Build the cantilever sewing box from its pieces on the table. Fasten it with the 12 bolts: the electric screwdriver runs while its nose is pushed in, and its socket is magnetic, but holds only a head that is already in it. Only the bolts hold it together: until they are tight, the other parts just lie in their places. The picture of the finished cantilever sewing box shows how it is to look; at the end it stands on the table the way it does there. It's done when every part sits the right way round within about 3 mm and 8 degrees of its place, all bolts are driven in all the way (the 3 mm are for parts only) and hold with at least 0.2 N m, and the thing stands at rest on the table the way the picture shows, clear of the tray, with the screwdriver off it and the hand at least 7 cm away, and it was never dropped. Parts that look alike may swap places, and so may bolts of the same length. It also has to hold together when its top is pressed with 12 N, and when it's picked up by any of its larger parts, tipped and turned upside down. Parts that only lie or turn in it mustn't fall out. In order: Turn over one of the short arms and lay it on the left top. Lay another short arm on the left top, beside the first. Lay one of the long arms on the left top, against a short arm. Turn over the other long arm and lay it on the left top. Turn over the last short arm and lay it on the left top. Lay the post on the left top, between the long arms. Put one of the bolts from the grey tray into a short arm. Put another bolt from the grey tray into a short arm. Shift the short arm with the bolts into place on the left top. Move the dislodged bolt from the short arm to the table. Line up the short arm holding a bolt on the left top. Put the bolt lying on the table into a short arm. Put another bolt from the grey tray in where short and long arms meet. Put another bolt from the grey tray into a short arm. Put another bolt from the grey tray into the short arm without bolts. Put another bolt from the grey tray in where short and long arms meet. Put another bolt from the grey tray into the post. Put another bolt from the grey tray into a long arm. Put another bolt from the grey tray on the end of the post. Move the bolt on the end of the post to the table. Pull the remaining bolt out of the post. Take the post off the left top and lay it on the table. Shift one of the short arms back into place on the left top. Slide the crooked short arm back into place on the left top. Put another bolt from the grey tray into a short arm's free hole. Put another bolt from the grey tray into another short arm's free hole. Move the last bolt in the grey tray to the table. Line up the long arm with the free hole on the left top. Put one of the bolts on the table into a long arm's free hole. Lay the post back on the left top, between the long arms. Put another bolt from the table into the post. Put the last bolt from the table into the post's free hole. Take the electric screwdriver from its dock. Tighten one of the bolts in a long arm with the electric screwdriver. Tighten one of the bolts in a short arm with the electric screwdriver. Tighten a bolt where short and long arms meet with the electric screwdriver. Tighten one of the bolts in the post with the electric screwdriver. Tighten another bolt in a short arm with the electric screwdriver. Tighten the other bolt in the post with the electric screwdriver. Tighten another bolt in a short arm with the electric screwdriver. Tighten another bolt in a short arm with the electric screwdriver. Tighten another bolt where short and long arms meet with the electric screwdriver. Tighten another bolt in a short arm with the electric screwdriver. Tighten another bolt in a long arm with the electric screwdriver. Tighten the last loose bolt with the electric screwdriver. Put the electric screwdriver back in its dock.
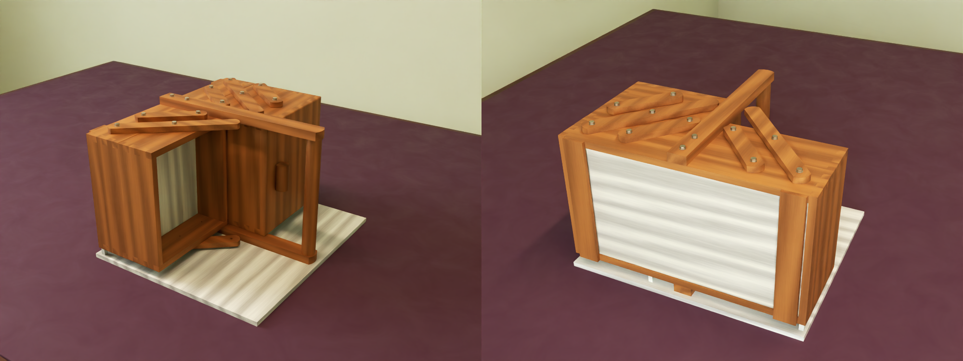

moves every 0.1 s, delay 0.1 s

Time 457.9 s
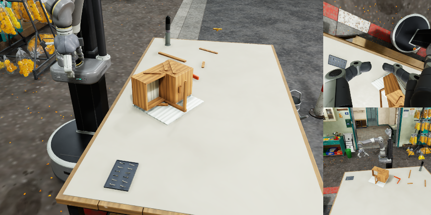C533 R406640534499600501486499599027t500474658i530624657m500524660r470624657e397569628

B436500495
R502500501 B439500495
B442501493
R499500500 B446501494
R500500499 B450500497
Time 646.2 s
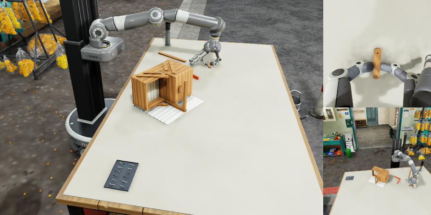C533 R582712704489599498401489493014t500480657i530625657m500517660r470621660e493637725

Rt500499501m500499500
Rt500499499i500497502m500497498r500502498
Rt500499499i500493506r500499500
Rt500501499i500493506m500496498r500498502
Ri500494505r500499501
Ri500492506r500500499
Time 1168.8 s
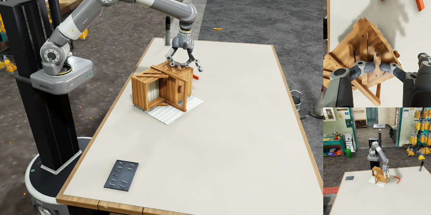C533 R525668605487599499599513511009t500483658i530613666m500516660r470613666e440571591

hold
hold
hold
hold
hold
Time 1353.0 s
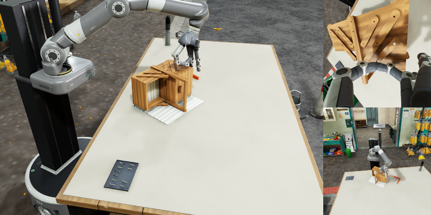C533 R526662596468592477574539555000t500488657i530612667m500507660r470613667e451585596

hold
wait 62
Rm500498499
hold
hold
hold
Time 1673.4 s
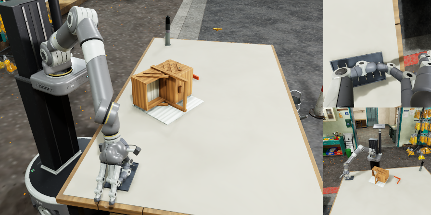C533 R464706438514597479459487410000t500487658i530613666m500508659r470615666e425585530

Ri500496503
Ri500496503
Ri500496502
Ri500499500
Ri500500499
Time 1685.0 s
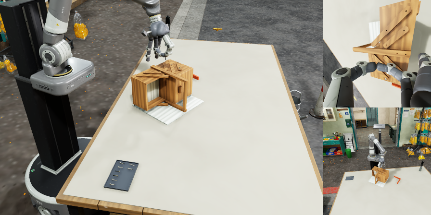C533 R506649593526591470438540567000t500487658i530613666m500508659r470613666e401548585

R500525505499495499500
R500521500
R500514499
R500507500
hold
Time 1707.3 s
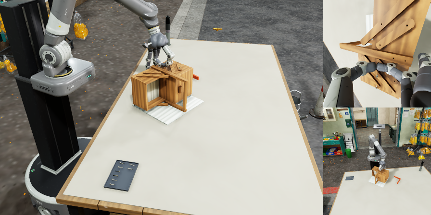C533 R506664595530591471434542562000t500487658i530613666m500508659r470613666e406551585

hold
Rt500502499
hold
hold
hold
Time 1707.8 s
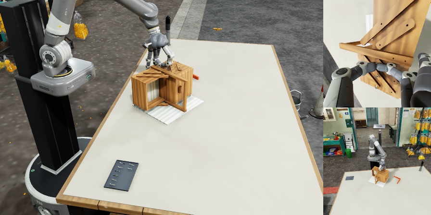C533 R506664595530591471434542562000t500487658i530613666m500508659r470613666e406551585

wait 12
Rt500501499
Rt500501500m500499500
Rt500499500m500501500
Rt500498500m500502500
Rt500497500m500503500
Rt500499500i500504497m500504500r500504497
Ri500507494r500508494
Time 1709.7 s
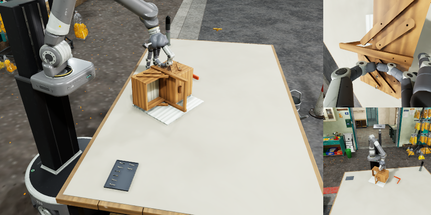C533 R506664595530591471434542562000t500486658i530613666m500509659r470613666e406551585

Ri500509493r500509493
Ri500507494r500508494
Ri500505496r500505496
hold
Rr500501499
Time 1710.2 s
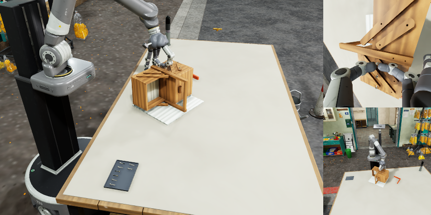C533 R506664595530591471434542562004t500485658i530623658m500512660r470624658e406551585

Ri500501499m500500501r500502498
hold
hold
Rr500503497
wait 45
Rt500498500m500502500
R499498500
R499496501
R499494501
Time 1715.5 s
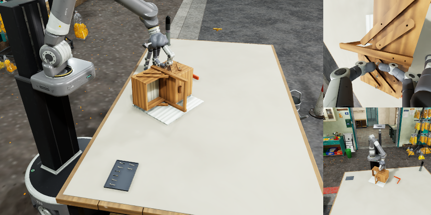C533 R506663595530591471434542562007t500484658i530625657m500514660r470622659e406550585

R499493501
R499492500
R500493500
hold
R500499500
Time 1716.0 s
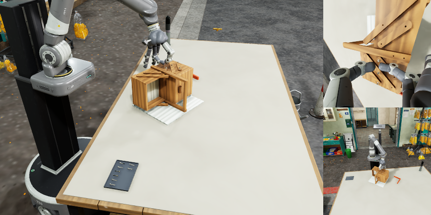C533 R505659596530591471434542562008t500484658i530625657m500514661r470622659e404550585

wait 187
R500499500
R500495500
R500489500
R499482498500501500500
R499477495501502500500t500501500m500499500
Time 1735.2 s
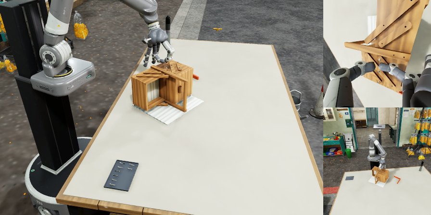C533 R505657596530591471434542562008t500484658i530625657m500514661r470622659e402549585

R497478487502503501500
R494481477502505502500
R490488467503507502500
R487495460505509502500
R487500454506510502500
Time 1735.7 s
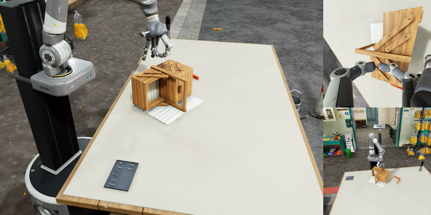C533 R502647586526592472438539568006t500484658i530625657m500513660r470622659e395547585

R488502452506510502500
R488504450506511502500
R488505450506511502500
R488506450506511501500
R487506451506511501500
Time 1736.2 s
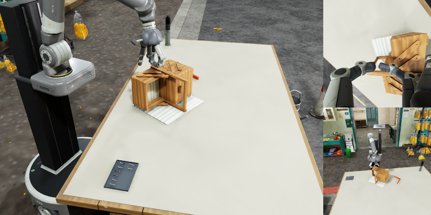C533 R495648560518596479452527584006t500484658i530625657m500513660r470622659e391546581

R487506451506510501500
R487507451506510500500
R487509451506510500500
R487510452506510500500
R488515454505510499500
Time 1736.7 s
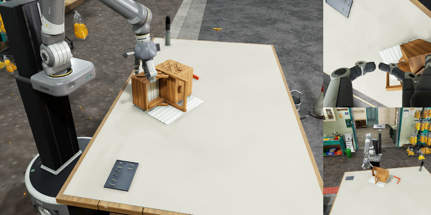C533 R487652532514598488470516594006t500484658i530625657m500513660r470622659e392547573

R488520455505509499500
R488525458505508499500
R490529459505508499500
R490530461504508499500
R489531462504508498500
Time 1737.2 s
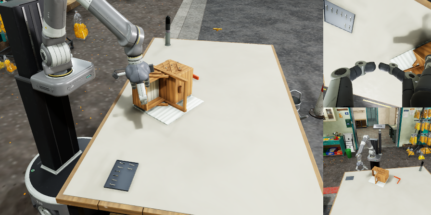C533 R481664508513599496487506599006t500484658i530625657m500513660r470622659e398552560

R488531463504508498500
R488532462504508498500
R490533461504508498500
R491533461504507497500
R491533461504507497500
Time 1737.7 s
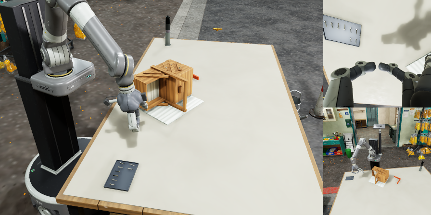C533 R475682487516599503503497600006t500484658i530625657m500513660r470622659e403561542

R490533461504508497500
R491532463503508497500
R491530466502507498500e503525474
R491526473502505498500
R493522480501504498500
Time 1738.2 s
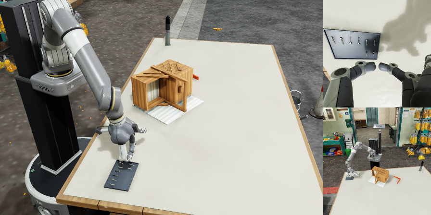C533 R470700466521597508517489598006t500484658i530625657m500513660r470622659e404576523

R495515487500503498500
R498509494499502499500
R500504498
hold
R500500500500500500500
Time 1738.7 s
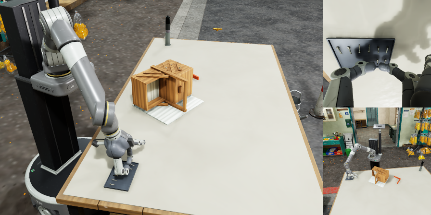C533 R467708460523597508521487597006t500484658i530625657m500513660r470622659e404582518

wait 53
R499501500
R498503501500501500500
R498504502
R499504501
R500504501
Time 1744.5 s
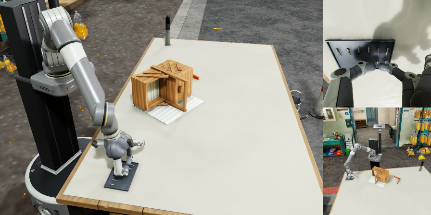C533 R467709460523597507522487597006t500484658i530625657m500513660r470622659e404582518

R500504500
R500504500
R500503500
R500503500
hold
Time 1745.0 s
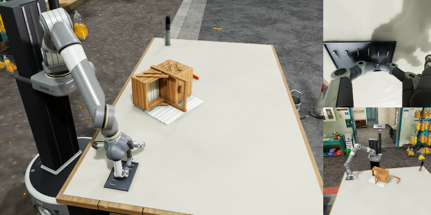C533 R467711460523597508522487597006t500484658i530625657m500513660r470622659e404583517

R500503501
R500504501
R500500500t500499501
hold
hold
hold
Rt500498501
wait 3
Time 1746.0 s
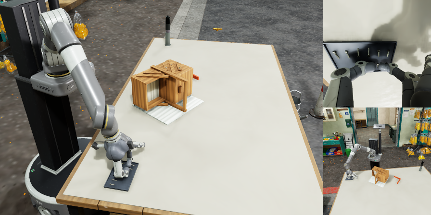C533 R467711460523597507522487597006t500484658i530625657m500513660r470622659e404584517

hold
hold
hold
hold
Rt500498502
hold
hold
hold
hold
hold
Rt500499501
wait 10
R500501498t500500501m500499500r500502498
Rt500505500m500495500
hold
Rt500504500m500494500r500503497
Rt500499500m500499499
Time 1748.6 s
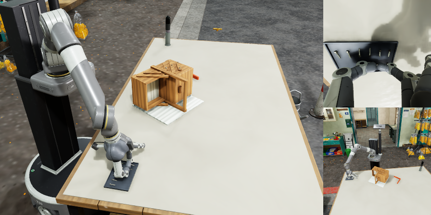C533 R467711459523597507522487597000t500488658i530625657m500510661r470621660e404584516

Rt500501498i500498502m500496497r500502498
Ri500494505m500495497r500499501
R501499500t500502499i500493506r500497503
R501498500i500492506r500496503
R500495500i500492506r500496503
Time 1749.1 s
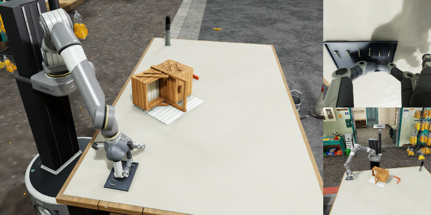C533 R467711459523597507522487597000t500487658i530619661m500509660r470618663e404584516

R500493500i500492506r500496503
R500491500i500493505r500495503
R500489500i500492505
R500489500r500496502
R500490500r500495503
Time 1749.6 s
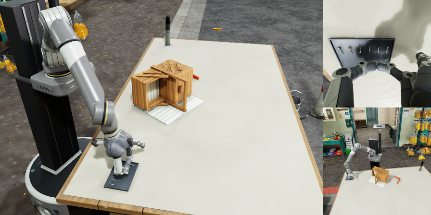C533 R467707459524597507522487597000t500487658i530608669m500508660r470611667e403582518

R500493500r500495503
hold
hold
hold
Re483503489
hold
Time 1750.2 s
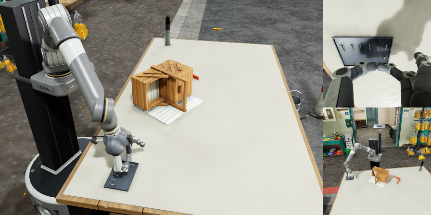C533 R467704460523597508522487597000t500487658i530606670m500508660r470606670e403580519

hold
hold
hold
hold
hold
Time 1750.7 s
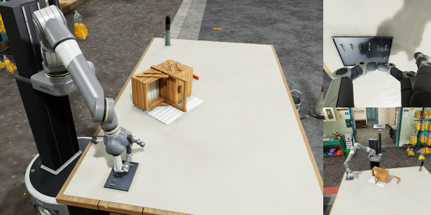C533 R467704460523597507522487597000t500487658i530606670m500508660r470606670e399581516

hold
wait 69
Ri500501500r500501500
R500498501i500502499r500502499
R501495503500499500500i500503498m500498499r500503498
R502490507499498501500i500503498r500503498
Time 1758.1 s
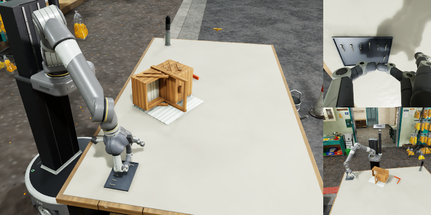C533 R467704460523597508522487597000t500487658i530607670m500508660r470607670e398581516

R503484515499497501500i500503498r500503498
R505478524499495501500i500503498
R507473531498493502500r500502499
R509471535497492503500i500502499r500502499
R510470538496492503500
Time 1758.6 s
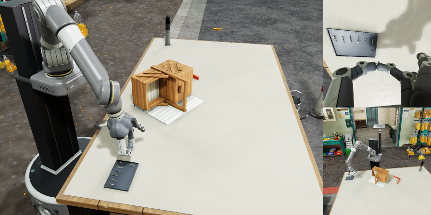C533 R470692472521598506513491599000t500487658i530611667m500508660r470611668e398572525

R509469539496492503500i500501499r500501499
R509469539496491503500
R509470539496491503500
R510470540496492502500
R509470540496492502500i500501500
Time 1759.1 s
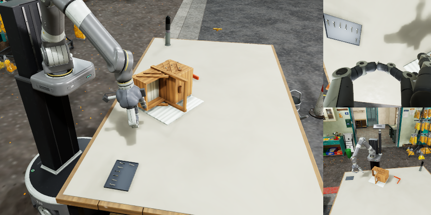C533 R475675493515599500497500600000t500487658i530612666m500508660r470612667e397558543

R508469540496491502500
R509469540496491502500
R510471541496491502500
R511474542496491502500
R511477543495491501500
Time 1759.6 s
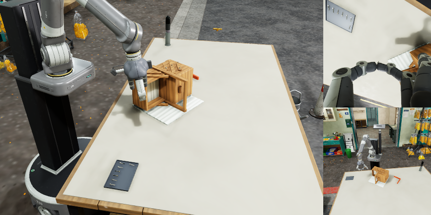C533 R480659516513599494480509597000t500487658i530613666m500508660r470612666e393550561

R510481543495490501500
R510485545495489501500
R510489546494489501500
R510492547494489500500
R511494547495489500500
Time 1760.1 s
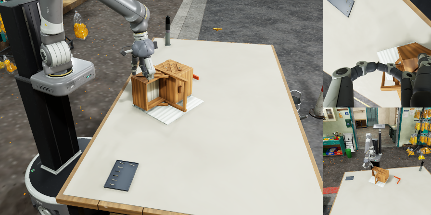C533 R486650541514598485460519590000t500487658i530613666m500508660r470612666e388546575

R511493548495489500500
R510494549494489499500
R510495548494489498500
R511496547495488498500
R511499545495489499500
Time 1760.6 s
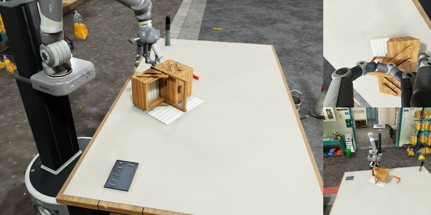C533 R492647567520595477443530576000t500487658i530613666m500508660r470612666e387545582

R509505541496490499500
R508513533497492498500
R505519522498495498500
R503524513499497499500
R501523507500498499500
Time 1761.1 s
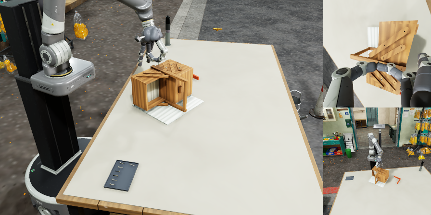C533 R497653585525593474433536565000t500487658i530613666m500508660r470612666e391546583

R500518502
R500511500
R500505499
hold
hold
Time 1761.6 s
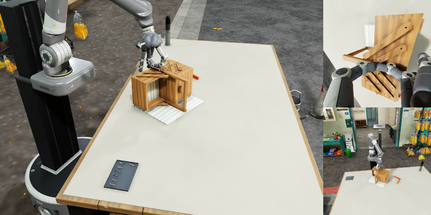C533 R497660586526593475432537564000t500487658i530613666m500508660r470612666e396547581

R500500500
hold
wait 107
R500501500
R499503500
R499505500
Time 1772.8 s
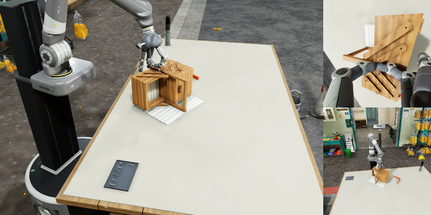C533 R497660586527593475432537564000t500487658i530613666m500508660r470612666e396547581

hold
hold
hold
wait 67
R500502500
R500503500e500504500
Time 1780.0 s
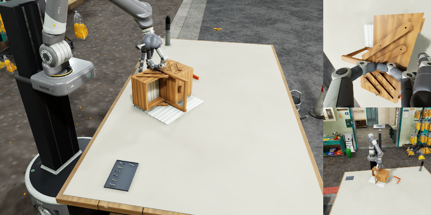C533 R497662586527593475432537564000t500487658i530613666m500508660r470612666e396547581

R500503500
hold
hold
hold
hold
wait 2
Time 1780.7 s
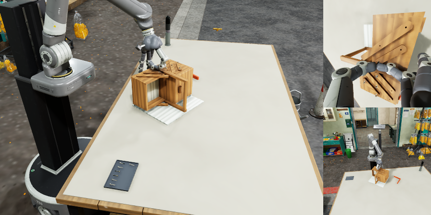C533 R497663586527593475432537564000t500487658i530613666m500508660r470612666e397548581

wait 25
R500501500
R500503500e500504500
R500503500
R500501500
hold
hold
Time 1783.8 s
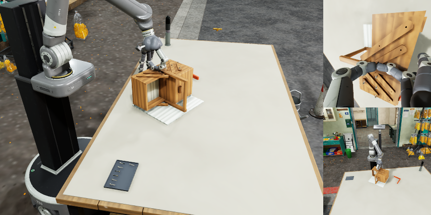C533 R497664586527593475432537564000t500487658i530613666m500508660r470612666e397549581

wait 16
Rt500501499m500499499
Rt500501500m500499500
Rt500499500m500501500
Rt500498500i500505496m500504500r500505496
Ri500508494r500508494
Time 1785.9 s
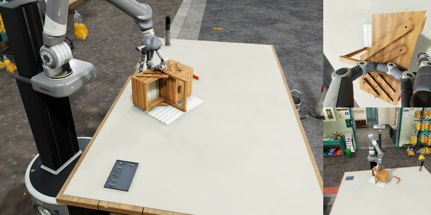C533 R497664586527593475432537564000t500487658i530613666m500508660r470612666e397549581

Ri500509493r500509493
Ri500507494r500507494
Rr500505496
Ri500502498
Ri500504496
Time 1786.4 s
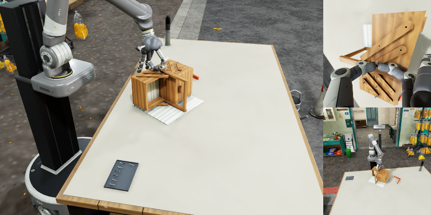C533 R497664586527593475432537564004t500485658i530621660m500512660r470622658e397549581

hold
hold
Ri500503497
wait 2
Ri500503497
hold
Ri500503497
Ri500503497
Ri500503497
Ri500503497
Ri500503497
hold
Ri500505496
hold
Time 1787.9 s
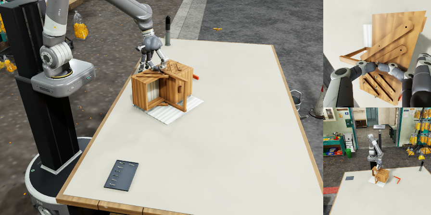C533 R497664586527593475432537564004t500485658i530616665m500512660r470624657e397549581

hold
Ri500505496
Ri500504496
hold
Ri500504496
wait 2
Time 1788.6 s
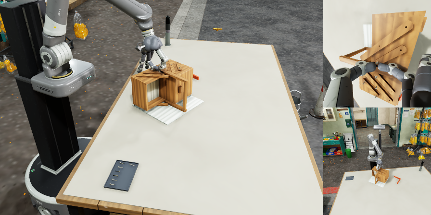C533 R497664586527593475432537564004t500485658i530621660m500512660r470624657e397549581

hold
hold
hold
Ri500505496
hold
Ri500503497
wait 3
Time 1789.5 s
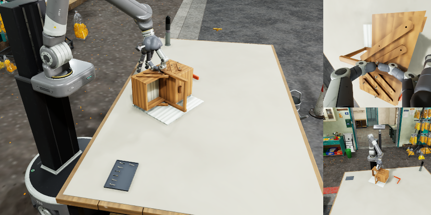C533 R497664586527593475432537564004t500485658i530625657m500512660r470624657e397549581

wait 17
Rt500498500m500502500
R499499500
R499497500
R499494501
R499493501
R499492500
R500492500
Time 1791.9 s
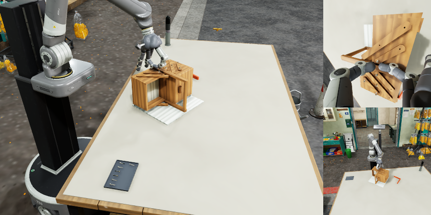C533 R496661587527593475432537564007t500484658i530625657m500514660r470624657e395549582

R500495500
hold
hold
hold
Re500502503
hold
